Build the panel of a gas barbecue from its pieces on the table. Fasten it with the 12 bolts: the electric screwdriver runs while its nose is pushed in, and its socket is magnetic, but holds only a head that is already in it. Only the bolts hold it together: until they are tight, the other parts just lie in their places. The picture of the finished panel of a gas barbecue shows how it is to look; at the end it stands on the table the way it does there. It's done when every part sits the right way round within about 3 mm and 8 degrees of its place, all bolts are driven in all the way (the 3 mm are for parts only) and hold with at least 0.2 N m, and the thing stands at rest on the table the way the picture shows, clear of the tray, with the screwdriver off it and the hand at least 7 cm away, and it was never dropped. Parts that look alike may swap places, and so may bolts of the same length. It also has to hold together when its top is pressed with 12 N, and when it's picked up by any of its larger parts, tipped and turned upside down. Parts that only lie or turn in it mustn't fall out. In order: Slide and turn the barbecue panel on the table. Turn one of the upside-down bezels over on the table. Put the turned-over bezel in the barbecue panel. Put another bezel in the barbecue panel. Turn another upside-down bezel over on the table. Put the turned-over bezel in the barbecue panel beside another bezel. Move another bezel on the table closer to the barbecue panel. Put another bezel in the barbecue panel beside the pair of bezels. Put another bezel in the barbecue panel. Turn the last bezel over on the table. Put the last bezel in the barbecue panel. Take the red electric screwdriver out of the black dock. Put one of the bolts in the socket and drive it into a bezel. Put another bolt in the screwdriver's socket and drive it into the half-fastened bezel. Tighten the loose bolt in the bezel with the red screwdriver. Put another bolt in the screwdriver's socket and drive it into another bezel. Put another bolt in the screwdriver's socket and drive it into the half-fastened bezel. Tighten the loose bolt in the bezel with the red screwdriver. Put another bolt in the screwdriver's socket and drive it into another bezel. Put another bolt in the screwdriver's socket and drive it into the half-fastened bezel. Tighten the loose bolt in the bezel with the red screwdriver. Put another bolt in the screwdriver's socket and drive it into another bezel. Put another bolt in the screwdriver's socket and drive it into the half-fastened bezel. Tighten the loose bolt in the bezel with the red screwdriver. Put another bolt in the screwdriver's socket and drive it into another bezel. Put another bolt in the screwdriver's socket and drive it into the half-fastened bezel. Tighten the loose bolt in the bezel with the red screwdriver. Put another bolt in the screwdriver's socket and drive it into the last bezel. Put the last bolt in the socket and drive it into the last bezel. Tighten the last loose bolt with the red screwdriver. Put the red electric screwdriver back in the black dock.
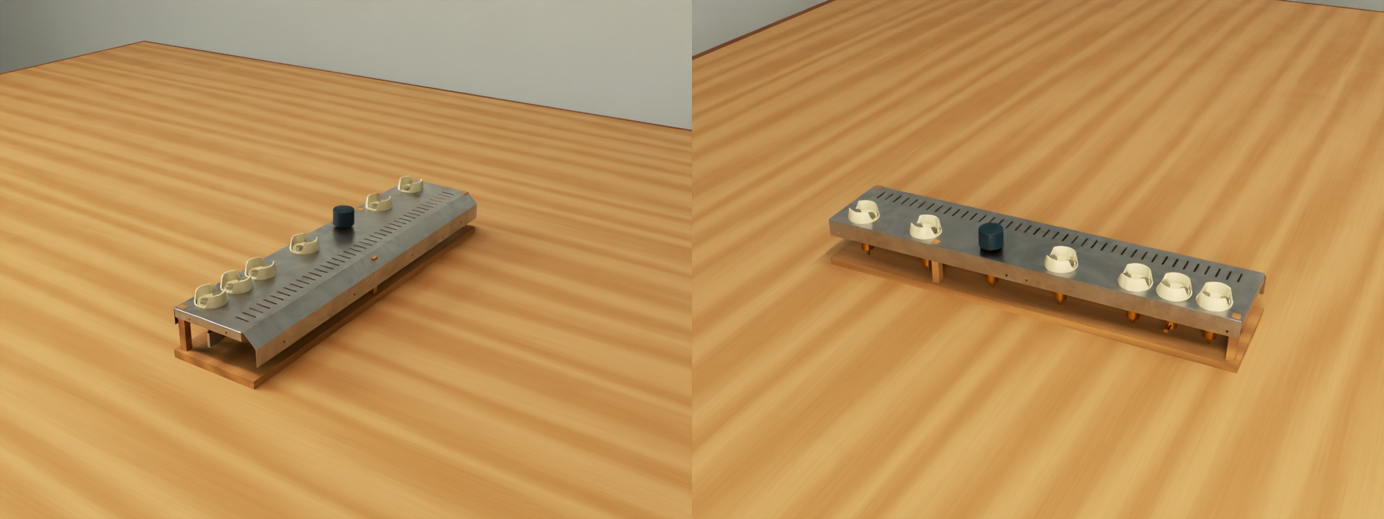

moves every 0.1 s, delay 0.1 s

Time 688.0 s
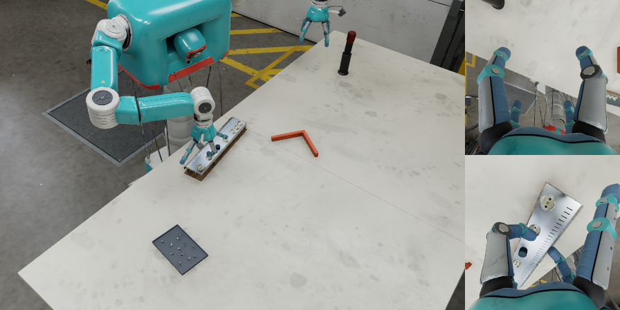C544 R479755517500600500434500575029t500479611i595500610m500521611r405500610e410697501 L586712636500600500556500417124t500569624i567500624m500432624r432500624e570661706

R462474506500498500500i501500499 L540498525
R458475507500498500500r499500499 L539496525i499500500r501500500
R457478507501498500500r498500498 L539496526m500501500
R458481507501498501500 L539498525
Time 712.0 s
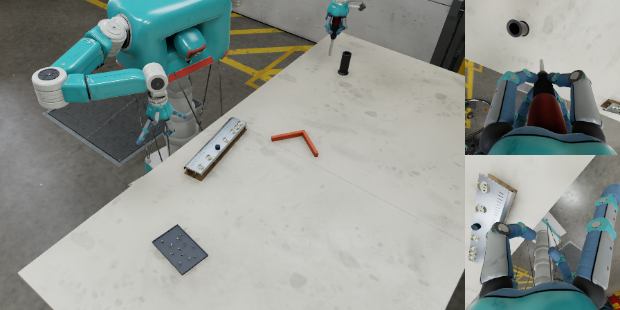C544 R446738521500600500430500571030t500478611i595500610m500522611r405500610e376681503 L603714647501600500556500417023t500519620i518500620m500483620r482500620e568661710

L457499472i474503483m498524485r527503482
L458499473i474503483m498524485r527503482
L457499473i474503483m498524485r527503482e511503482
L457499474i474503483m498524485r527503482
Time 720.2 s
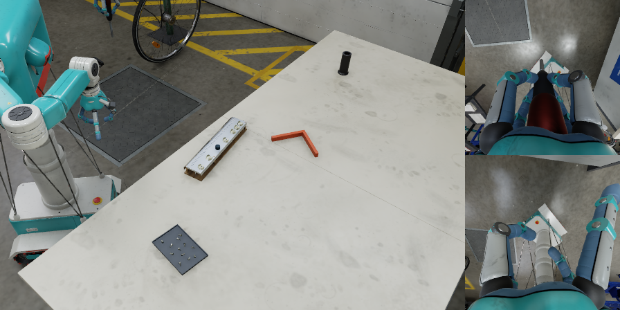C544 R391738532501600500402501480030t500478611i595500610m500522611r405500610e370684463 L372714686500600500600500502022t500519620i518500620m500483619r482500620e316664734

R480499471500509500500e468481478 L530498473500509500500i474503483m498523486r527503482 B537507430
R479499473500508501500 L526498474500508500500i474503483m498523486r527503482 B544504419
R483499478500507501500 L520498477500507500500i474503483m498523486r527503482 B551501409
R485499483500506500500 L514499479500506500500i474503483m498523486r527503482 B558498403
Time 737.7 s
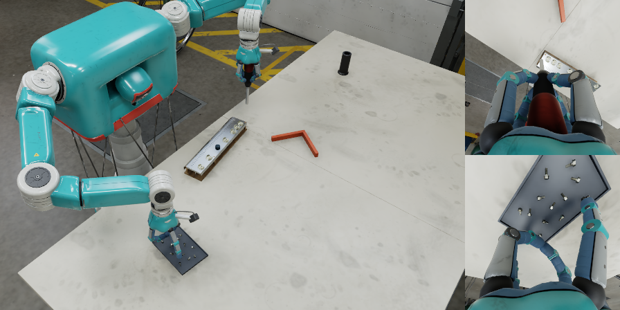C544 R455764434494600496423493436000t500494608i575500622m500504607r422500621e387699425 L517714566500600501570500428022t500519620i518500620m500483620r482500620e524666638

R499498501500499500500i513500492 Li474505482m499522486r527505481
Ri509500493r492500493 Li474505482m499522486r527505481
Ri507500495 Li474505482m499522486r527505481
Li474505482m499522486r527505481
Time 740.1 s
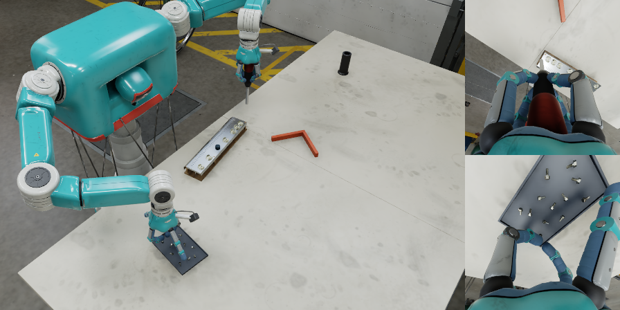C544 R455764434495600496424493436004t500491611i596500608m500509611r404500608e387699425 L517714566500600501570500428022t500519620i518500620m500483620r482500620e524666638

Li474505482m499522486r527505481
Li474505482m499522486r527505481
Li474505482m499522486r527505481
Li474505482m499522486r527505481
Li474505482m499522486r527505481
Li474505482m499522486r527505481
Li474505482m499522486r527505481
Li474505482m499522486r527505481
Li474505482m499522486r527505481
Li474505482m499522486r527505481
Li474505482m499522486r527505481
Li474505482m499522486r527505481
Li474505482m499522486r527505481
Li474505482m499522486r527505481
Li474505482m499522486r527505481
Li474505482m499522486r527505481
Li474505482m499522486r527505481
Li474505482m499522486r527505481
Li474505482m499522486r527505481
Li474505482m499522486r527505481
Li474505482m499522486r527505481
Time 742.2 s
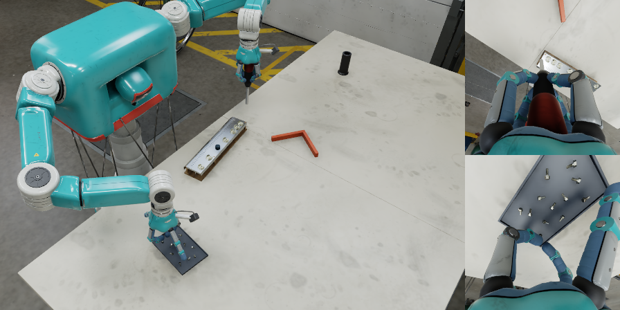C544 R455764434495600496424493436004t500491611i596500608m500509611r404500608e387699425 L517714566500600501570500428022t500519620i518500620m500483620r482500620e524666638

Li474505482m499522486r527505481
Li474505482m499522486r527505481
Li474505482m499522486r527505481
Li474505482m499522486r527505481
Li474505482m499522486r527505481
Li474505482m499522486r527505481
Li474505482m499522486r527505481
Li474505482m499522486r527505481
Li474505482m499522486r527505481
Li474505482m499522486r527505481
Li474505482m499522486r527505481
Li474505482m499522486r527505481
Li474505482m499522486r527505481
Li474505482m499522486r527505481
Li474505482m499522486r527505481
Li474505482m499522486r527505481
Li474505482m499522486r527505481
Li474505482m499522486r527505481
Li474505482m499522486r527505481
Li474505482m499522486r527505481
Li474505482m499522486r527505481
Li474505482m499522486r527505481
Li474505482m499522486r527505481
Li474505482m499522486r527505481
Li474505482m499522486r527505481
Li474505482m499522486r527505481
Li474505482m499522486r527505481
Li474505482m499522486r527505481
Li474505482m499522486r527505481
Li474505482m499522486r527505481
Li474505482m499522486r527505481
Li474505482m499522486r527505481
Li474505482m499522486r527505481
Li474505482m499522486r527505481
Li474505482m499522486r527505481
Li474505482m499522486r527505481
Li474505482m499522486r527505481
Li474505482m499522486r527505481
Li474505482m499522486r527505481
Li474505482m499522486r527505481
Li474505482m499522486r527505481
Li474505482m499522486r527505481
Li474505482m499522486r527505481
Li474505482m499522486r527505481
Li474505482m499522486r527505481
Li474505482m499522486r527505481
Li474506482m499522486r527505481
Li474506482m499522486r527505481
Li474506482m499522486r527505481
Li474506482m499522486r527505481
Li474506482m499522486r527505481
Li474506482m499522486r527506481
Li474506482m499522486r527506481
Li474506482m499522486r527506481
Li474506482m499522486r527506481
Li474506482m499522486r527506481
Li474506483m499522486r527506481
Li474506483m499522486r527506481
Li474506482m499522486r527506481
Li474506482m499522486r527506481
Li474506482m499522486r527506481
Li474506482m499522486r527506481
Li474506482m499522486r527506481
Li474506482m499522486r527506481
Li474506482m499522486r527506481
Li474506482m499522486r527506481
Li474506482m499522486r527506481
Li474506482m499522486r527506481
Li474506482m499522486r527506481
Li474506482m499522486r527506481
Li474506482m499522486r527506481
Li474506482m499522486r527506481
Li474506482m499522486r527506481
Li474506482m499522486r527506481
Li474506483m499522486r527506481
Li474506483m499522486r527506481
Li474506482m499522486r527506481
Li474506482m499522486r527506481
Li474506482m499522486r527506481
Li474506482m499522486r527506481
Li474506483m499522486r527506481
Li474506483m499522486r527506481
Li474506482m499522486r527506481
Li474506482m499522486r527506481
Li474506482m499522486r527506481
Li474506483m499522486r527506481
Li474506483m499522486r527506481
Li474506482m499522486r527506481
Li474506482m499522486r527506481
Li474506482m499522486r527506481
Li474506483m499522486r527506481
Li474506483m499522486r527506481
Li474506482m499522486r527506481
Li474506482m499522486r527506481
Li474506482m499522486r527506481
R498499501 Li474506483m499522486r527506481
R495501503 Li474506483m499522486r527506481
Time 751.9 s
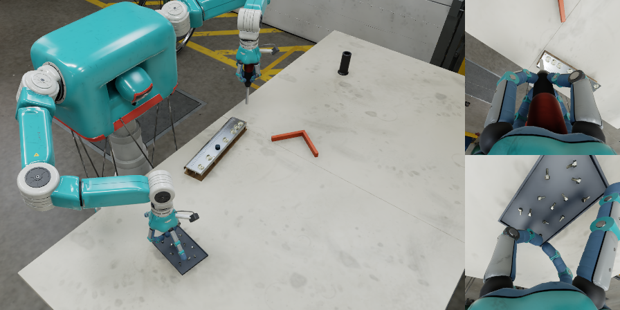C544 R455764434495600496424493436004t500491611i596500608m500509611r404500608e387699425 L517714566500600501570500428022t500519620i518500620m500483620r482500620e524666638

R493502505 Li474506482m499522486r527506481
R492502505 Li474506482m499522486r527506481
R492503505 Li474506482m499522486r527506481
R493503504 Li474506483m499522486r527506481
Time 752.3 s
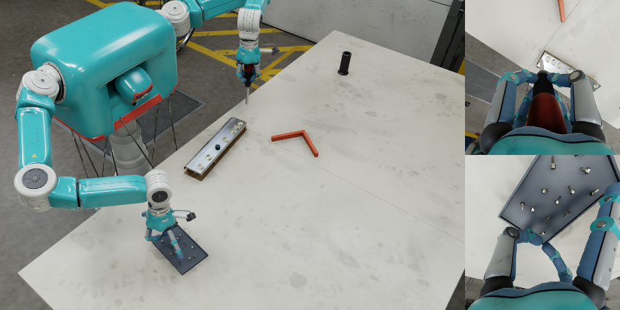C544 R452766436495600496424493436004t500491611i596500608m500509611r404500608e385699425 L517714566500600501570500428022t500519620i518500620m500483620r482500620e524666638

R495501503 Li474506483m499522486r527506481
Li474506482m499522486r527506481
Li474506482m499522486r527506481
Li474506482m499522486r527506481
Li474506483m499522486r527506481
Li474506483m499522486r527506481
Li474506482m499522486r527506481
Li474506482m499522486r527506481
Li474506483m499522486r527506481
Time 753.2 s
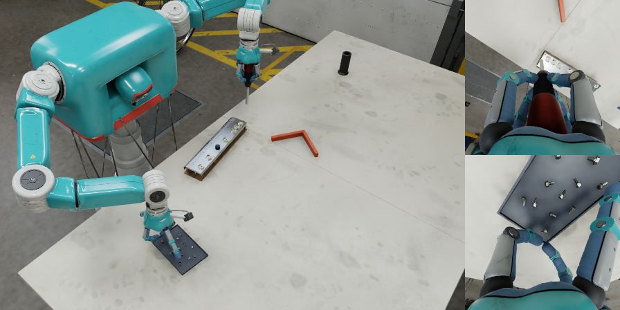C544 R451767436495600496424493436004t500491611i596500608m500509611r404500608e383700425 L517714566500600501570500428022t500519620i518500620m500483620r482500620e524666638

Li474506483m499522486r527506481
Li474506482m499522486r527506481
Li474506482m499522486r527506481
Li474506483m499522486r527506481
Li474506483m499522486r527506481
Li474506482m499522486r527506481
Li474506482m499522486r527506481
Li474506483m499522486r527506481
Li474506483m499522486r527506481
Li474506483m499522486r527506481
Li474506482m499522486r527506481
Li474506482m499522486r527506481
Li474506483m499522486r527506481
Li474506483m499522486r527506481
Li474506482m499522486r527506481
Li474506482m499522486r527506481
Li474506483m499522486r527506481
Li474506483m499522486r527506481
Li474506482m499521486r527506481
Li474506482m499521486r527506481
Li474506482m499521486r527506481
Li474506482m499521486r527506481
Li474506482m499521486r527506481
Li474506482m499521486r527506481
Li474506482m499521486r527506481
Li474506482m499521486r527506481
Li474506482m499521486r527506481
Li474506483m499521487r527506481
Li474506483m499521487r527506481
Li474506482r527506481
Li474506482r527506481
Li474506483m499521487r527506481
Li474506483m499521487r527506481
Li474506483m499521487r527506481
Li474506483m499521487r527506481
Li474506483m499521487r527506481
Li474506483m499521487r527506481
Li474506483m499521487r527506481
Li474506483m499521487r527506481
Li474506483m499521487r527506481
Li474506482m499521487r527506481
Li474506482m499521487r527506481
Li474506483m499521487r527506481
Li474506483m499521487r527506481
Li474506482m499521487r527506481
Li474506482m499521487r527506481
Li474506482m499521487r527506481
Li474506482m499521487r527506481
Li474506482m499521487r527506481
Li474506482m499521487r527506481
Li474506482m499521487r527506481
Li474506482m499521487r527506481
Li474506482m499521487r527506481
Li474506482m499521487r527506481
Li474506482m499521487r527506481
Li474506482m499521487r527506481
R499502500500504500500 Li474506482m499521487r527506481
R499507501500508500500 Li474506482m499521487r527506481
R500510501500507500500 Li474506482m499521487r527506481
R500510500499504500500 Li474506482m499521487r527506481
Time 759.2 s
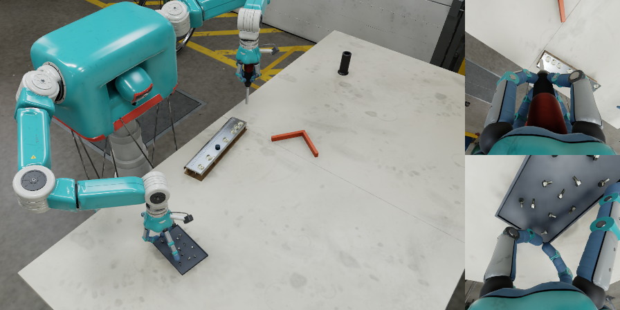C544 R450769437494600496420493440004t500491611i596500608m500509611r404500608e384701425 L517714566500600501570500428022t500519620i518500620m500483619r482500620e524666638

R500508501 Li474506482m499521487r527506481
R500504501500500500500 Li474506482m499521487r527506481
R500502499 Li474506482m499521487r527506481
R501501497 Li474506482m499521487r527506481
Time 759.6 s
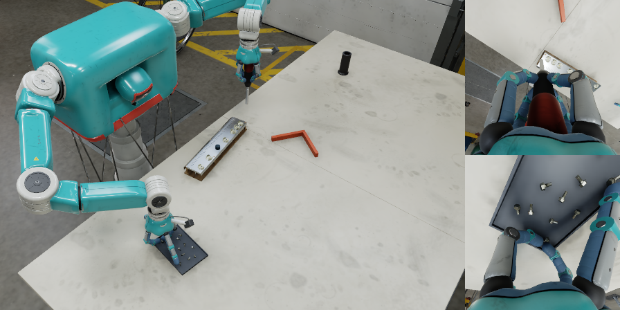C544 R451772437494600496418493443003t500492610i596500608m500509611r404500608e384703426 L517714566500600501570500428022t500519620i518500620m500483619r482500620e524666638

R502501496t500498502 Li474506482m499521487r527506481
R502500495t500498503m500501502 Li474506482m499521487r527506481
R501500496500495500500 Li474506482m499521487r527506481
R502501498500488499500t500497503 Li474506482m499521487r527506481
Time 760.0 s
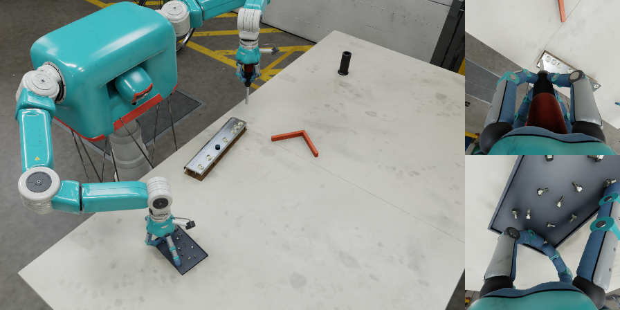C544 R452773435494600496418493443002t500493609i596500608m500508610r404500608e385703426 L517714566500600501570500428022t500519620i518500620m500483619r482500620e524666638

R502501500501484499500t500497503 Li474506482m499521487r527506481
R503501501501483499500m500502502 Li474506482m499521487r527506481
R503501502502483499500t500496504 L500498500i474506482m499521487r527506481
R503501502502482499500 Li474506482m499521487r527506481
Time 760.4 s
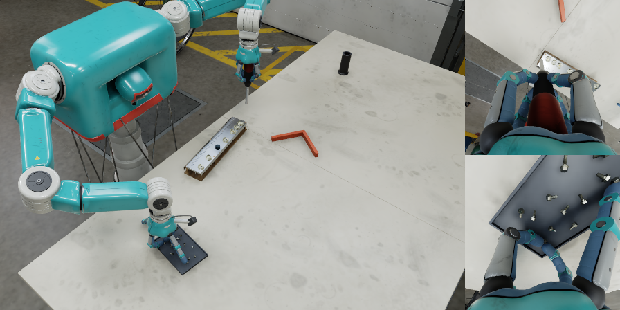C544 R453772435496600496431494427002t500493610i596500608m500508611r404500608e386702426 L517714566500600501570500428022t500519620i518500620m500483619r482500620e524666638

R503502502503482498500t500496504m500502502 Li474506482m499521487r527506481
R504502503503482498500t500495504 Li474506482m499521487r527506481
R503505502503487499500 Li474506482m499521487r527506481
R501510502t500497504m500501502 Li474506482m499521487r527506481
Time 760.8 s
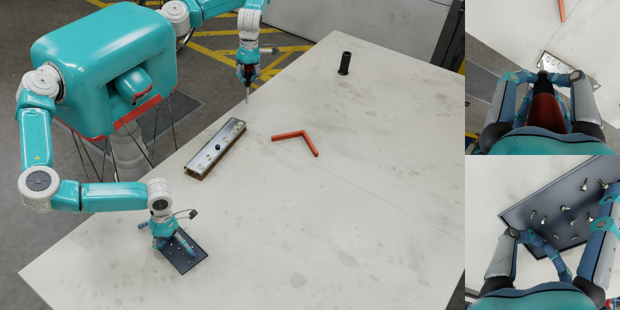C544 R455772436499600499453499412002t500492611i596500608m500508611r404500608e386702426 L517714566500600501570500428022t500519620i518500620m500483619r482500620e524666638

R500512501t500503502m500496501 Li474506482m499521487r527506481
R500511501500499500500t500503502m500497502 Li474506482m499521487r527506481
R500511500t500498502m500502502 Li474506482m499521487r527506481
R500511499t500501499i498500502m500497498r501500501 Li474506482m499521487r527506481
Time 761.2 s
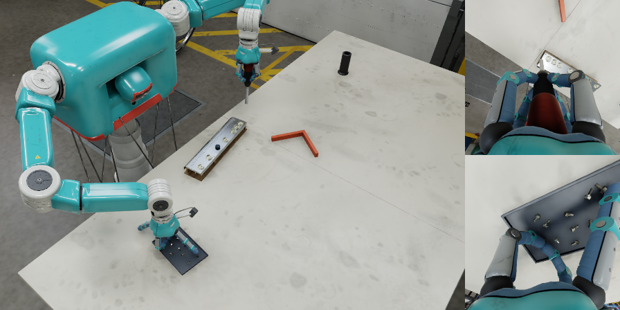C544 R456773436501600500457500410000t500495609i596500608m500507609r404500608e386702426 L517714567501600500570500428022t500519620i518500620m500483619r482500620e524666638

Rt500504497i495500504m500492495r503500503 Li474506482m499521487r527506481
Rt500506497i495500504m500489494r505500504 Li474506482m499521487r527506481
R500509499i495500504r505500504 Li474506482m499521487r527506481
R500509499i495500504r505500504 Li474506482m499521487r527506481
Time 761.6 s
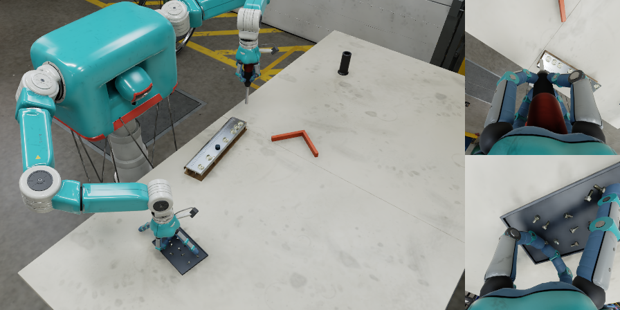C544 R456773436501600500457500410000t500495607i595500609m500507607r406500610e386703426 L517714567500600500570500428022t500519620i518500620m500483619r482500620e524666638

R501509499r505500504 Li474506482m499521487r527506481
R501509499i495500504 Li474506482m499521487r527506481
Ri495500504r505500504 Li474506482r527506481
R501509499i495500504 Li474507482r527506481
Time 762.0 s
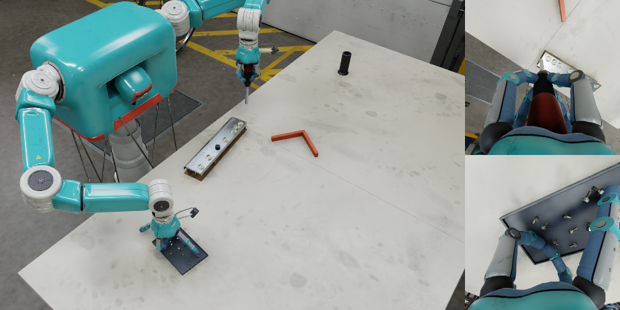C544 R457773436501600500457500410000t500495608i594500610m500507608r406500611e387703426 L517714567500600500570500428022t500519620i518500620m500483619r482500620e524666638

R501508499i495500504 Li474507482r527506481
R500506499i495500504 Li474507482r527506481
R500504499i495500504 Li474507482r527506481
R500502499i495500504r505500504 Li474507482r527506481
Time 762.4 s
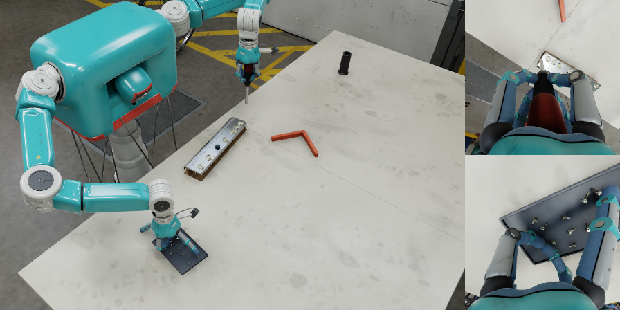C544 R457773436501600500457500410000t500495608i593500611m500506608r407500611e387702426 L517714566500600500570500428022t500519620i518500620m500483619r482500620e524666638

R500500499i495500504r505500504 Li474507482r527506481
R499497499i495500504m500489492r505500504 Li474507482r527506481
R499493500t500506495i495500504r505500504 Li474507482r527506481
R499489500i495500504r506500504 Li474507482r527506481
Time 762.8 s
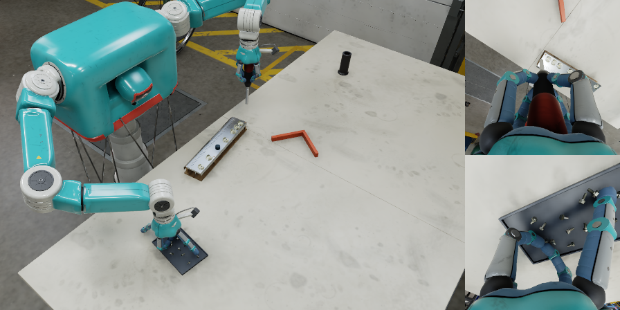C544 R457772435501600500458500409000t500495610i591500613m500506609r409500613e387702426 L517714566500600501570500428022t500519620i518500620m500483619r482500620e524666638

R499486501i494500504r506500504 Li474507482r527506481
R499485500i496500502r506500504 Li474507482r527506481
R499489500i498500501r506500503 Li474507482r527506481
R500494500i497500502r504500502 Li474507482r527506481
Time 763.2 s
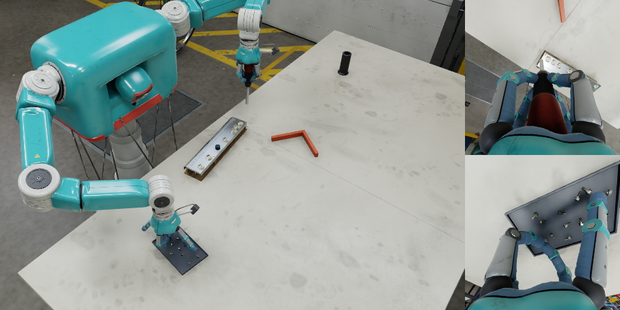C544 R457768435500600500458500409000t500495610i584500618m500506609r416500618e386700425 L517714566500600501570500428022t500519620i518500620m500483619r482500620e524666638

Ri495500503 Li474507482r527506481
Ri496500502r503500502 Li474507482r527507481
Ri498500501 Li474507482r527507481
Ri499500500 Li474507482r527507481
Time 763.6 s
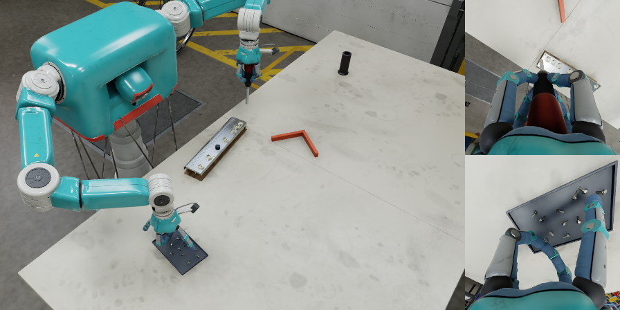C544 R457767435500600500457500409000t500495610i580500620m500506609r420500620e387699425 L517714566500600501570500428022t500519620i518500620m500483619r482500620e524666638

Ri498500501r500500499 Li474507482r527507481
Rr499500499 Li474507482r527507481
Ri497500501r500500499 Li474507482m499520488r527507481
Rr502500501 Li474507482r527507481
Li474507482r527507481
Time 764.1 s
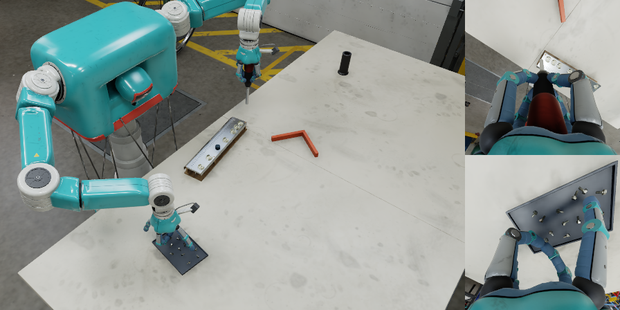C544 R457767435500600500457500409000t500495610i576500622m500506609r423500621e387699425 L517714566500600501570500428022t500519620i518500620m500483619r482500620e524666638

Ri499500500 Li474507482r527507481
Li474507482r527507481
Li474507482r527507481
Li474507482r527507481
Li474507482r527507481
Li474507482r527507481
Li474507482r527507481
Li474507482r527507481
Li474507482r527507481
Li474507482r527507481
Li474507482r527507481
Li474507482r527507481
Li474507482r527507481
Li474507482r527507481
Li474507482r527507481
Li474507482r527507481
Li474507482r527507481
Li474507482r527507481
Li474507482r527507481
Li474507482r527507481
Li474507482r527507481
Li474507482r527507481
Li474507482r527507481
Li474507482r527507481
Li474507482r527507481
Li474507482r527507481
Li474507482r527507481
Li474507482r527507481
Li474507482r527507481
Li474507482r527507481
Li474507482r527507481
Li474507482r527507481
Li474507482r527507481
Li474507482r527507481
Li474507482r527507481
Li474507482r527507481
Li474507482r528507481
Li474507482r528507481
Li474507482r527507481
R500497502 L499497500500501500500i474507482r527507481
R502495506501498499500 L499496499499503501500i474507482r527507481
R506492512502494496500 L500495497498507501500i474507482r528507481
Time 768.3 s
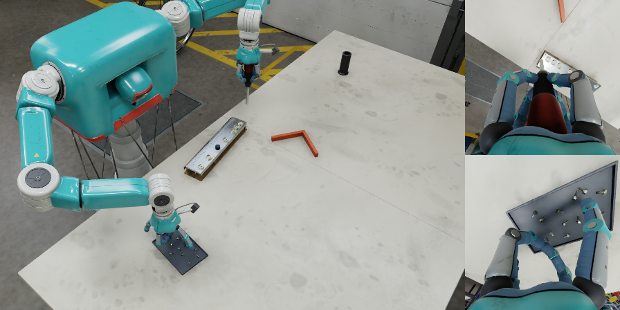C544 R457767435500600500457500410000t500495610i575500622m500506609r424500622e387699425 L517714566500600501569500428022t500519620i518500620m500483619r482500620e524666638

R510488520503490493500 L501494494497513502500i474507482r528507481
R514486527503487491500 L501493491496518503500i474507482r527507481
R519485535504483489500 L502493489495522504500i474507482r527507481
R522484540504481486500 L502493488494524504500i474507482r527507481
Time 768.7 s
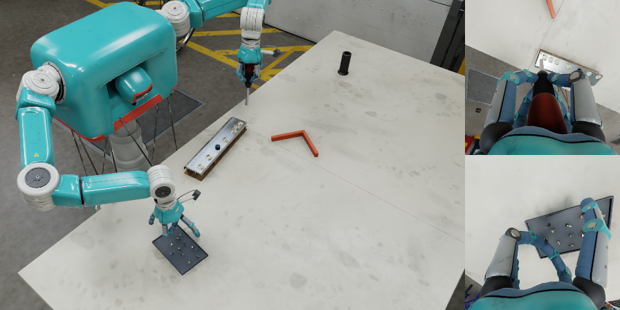C544 R462763444509599505471507405000t500495610i575500622m500506609r424500622e387699425 L517713563497600497555499416022t500519620i518500620m500483619r482500620e524667637

R523485541503480485500 L502493488493525504500i474507482r528507481
R522487541502480485500 L501493488492525503500i474507482r528507481
R522488541501481484500 L502494488492524502500i474507482r527507480
R521489541500481483500 L503495488492524502500i474507482r527507480
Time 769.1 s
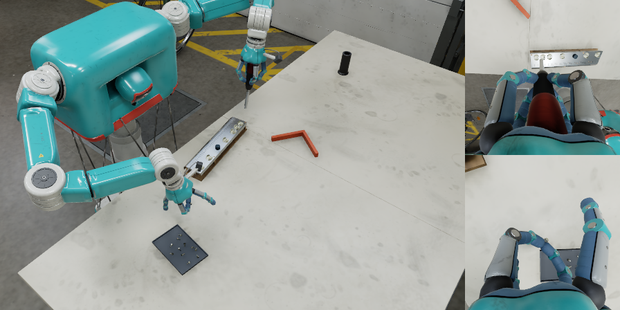C544 R472757461527595515503514401000t500495610i575500622m500506609r424500622e391701427 L518711557488599489521492402022t500519620i518500620m500483619r482500620e526670635

R522491540499482483500 L502494488491525502500i474507482r527507481
R522494538499483483500 L501494488490525501500i474507482r527507481
R520496535498485485500 L502495488490524501500i474507482r527507481
R517496529498487487500 L502496487489524501500i474507482r527507481
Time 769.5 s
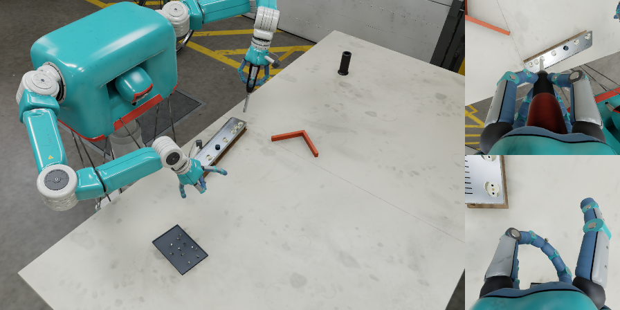C544 R483754479545586524533509406000t500495610i575500622m500506609r424500622e396705430 L519709552480596482484479403022t500519620i518500620m500483619r482500620e527673632

R513497521499491490500 L503496487489523500500i474507482r527507481
R507498513499495494500 L502496488488523499500i474507482r527507481e502506494
R502498506 L501496488488523499500i474507482r527507481
R500498502500500499500 L501497488488523498500i474507482r527507481
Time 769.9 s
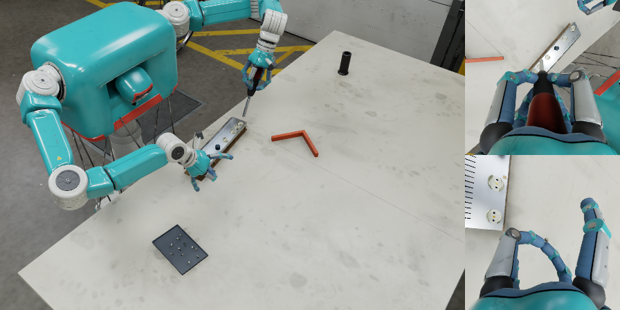C544 R489753489553579529547501412000t500495610i575500622m500506609r424500622e400708434 L521709546472593475452464420022t500519620i518500620m500483619r482500620e528677629

L502499488487523498500i474507482r527507481
L502499488486522498500i474507482r527507481
L502500488486522497500t500480488i473507482r527507481
L501500487486522497500i473507482r527507481
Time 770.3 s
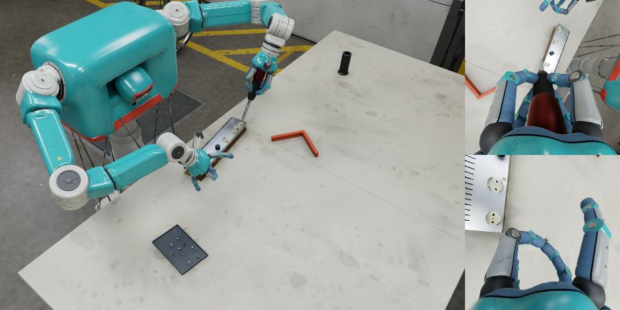C544 R489753489554579529547500412000t500495610i575500622m500506609r424500622e400709434 L521709540464588468428453449022t500519620i518500620m500483619r482500620e529682626

L501500487485521497500i474507482r527507481
R499498500 L501500487484521496500i474507482r527507481
L501501487484521495500i473507482r527507481
L501501486484520495500i473507482r527507481
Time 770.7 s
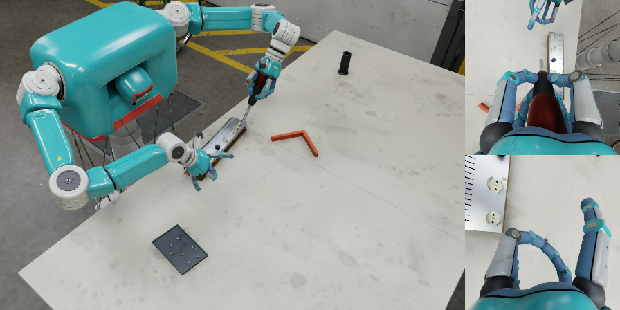C544 R489753489554579529547501412000t500495610i575500622m500506609r424500622e400709434 L522710534457582462415449486022t500519620i518500620m500483619r482500620e530688622

L501501486484519495500i473507482r527507481
L501501487483519495500i474507482r527507481
L501501487482519494500i474507482r527507481
L500503486482518494500i473507482r527507481
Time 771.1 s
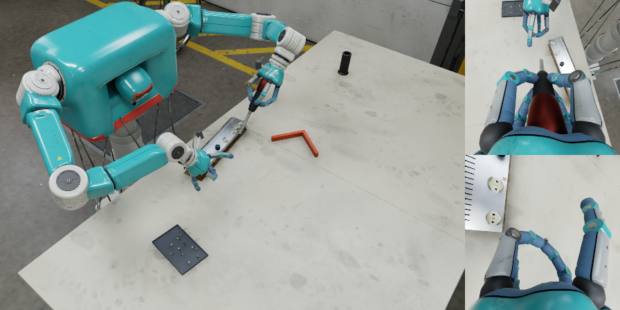C544 R489753489554579529547501412000t500495610i575500622m500506609r424500622e400709434 L523711527451575456413457524022t500519620i518500620m500483619r482500620e530694617

L499504486483517494500i473507482r527507481
L498506486483516493500i473507482r527507481
L495509485485514494500i474507482r527507481
L491513484489510496500i474507482r527507481
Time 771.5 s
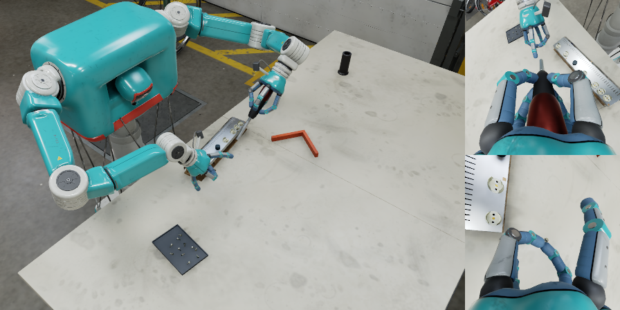C544 R489753489554579529547501412000t500495610i575500622m500506609r424500622e400709434 L523714521445568451421476556022t500519620i518500620m500483619r482500620e529701612

L485517483493506497500i473507482r527507481
L481520483496503498500i473507482r527507481
L481518485i473507482r527507481
L483514487i474507482r527507481
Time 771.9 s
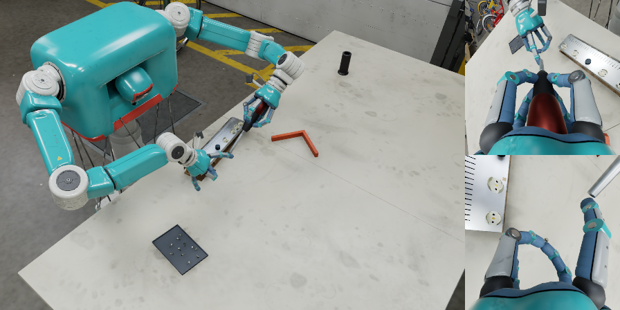C544 R489753489554579529547501411000t500495610i575500622m500506609r424500622e400709434 L517722513442564449426487566022t500519620i518500620m500483619r482500620e527707607

L488510490i473507482r527507481
L493505494i473507482r527507481
L497501498i473507482r527507481
L499499500i473507482r527507481
